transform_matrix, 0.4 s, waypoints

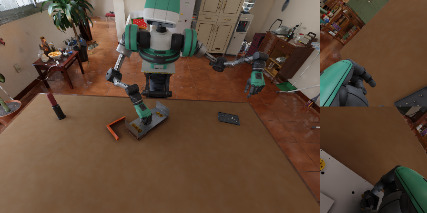R 540 -72 818, -1 0 -100, 70 71 -1, 13, tips 15 28 125, 15 69 126, 7 44 66, -10 41 59, -21 40 54. L 442 544 1002, 0 0 -100, -99 17 0, 23, tips 15 -20 125, 15 -73 125, 7 -44 75, -9 -40 66, -21 -39 60. Base. Camera 1155 -37 1515, -74 5 -68, 1 100 7
right matrix: -0.713 0.701 -0.007 0.540 0.701 0.713 -0.004 -0.072 0.002 -0.008 -1.000 0.818; gripper: 0.013; thumb: 0.015 0.028 0.125; index: 0.015 0.069 0.126; middle: 0.007 0.044 0.066; ring: -0.010 0.041 0.059; little: -0.021 0.040 0.054
left matrix: -0.168 -0.986 0.001 0.442 -0.986 0.168 0.000 0.544 -0.001 -0.001 -1.000 1.002; gripper: 0.023; thumb: 0.015 -0.020 0.125; index: 0.015 -0.073 0.125; middle: 0.007 -0.044 0.075; ring: -0.009 -0.040 0.066; little: -0.021 -0.039 0.060
base: 0.000 0.000 0.000

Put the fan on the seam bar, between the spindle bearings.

right matrix: -0.713 0.701 -0.003 0.539 0.701 0.713 -0.002 -0.072 0.001 -0.003 -1.000 0.814; gripper: 0.000; thumb: 0.015 0.034 0.123; index: 0.016 0.061 0.124; ring: -0.011 0.042 0.059
left matrix: -0.168 -0.986 0.001 0.442 -0.986 0.168 0.000 0.545 0.000 -0.001 -1.000 1.002; middle: 0.006 -0.044 0.075; ring: -0.010 -0.041 0.066; little: -0.021 -0.040 0.060
